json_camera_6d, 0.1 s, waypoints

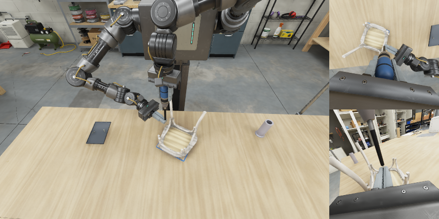R -5 54 734, 78 54 -31, -61 59 -53, 2. L 1 -54 609, 2 68 74, -91 -29 29, 35. Base. Camera 713, -2 -67 -74
{"right": {"position": [-0.005, 0.054, 0.734], "rotation": [0.096, -0.604, -0.791, -0.613, 0.590, -0.525], "gripper": 0.002}, "left": {"position": [0.001, -0.054, 0.609], "rotation": [-0.406, 0.680, -0.611, -0.913, -0.286, 0.289], "gripper": 0.035}, "base": [0.000, 0.000, 0.000]}

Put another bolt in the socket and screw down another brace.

{"right": {"position": [-0.005, 0.053, 0.734], "rotation": [0.085, -0.608, -0.789, -0.612, 0.593, -0.523], "gripper": 0.000}, "left": {"position": [0.000, -0.054, 0.609], "rotation": [-0.613, 0.589, -0.526, -0.790, -0.442, 0.424], "gripper": 0.000}, "base": [0.000, 0.000, 0.001]}
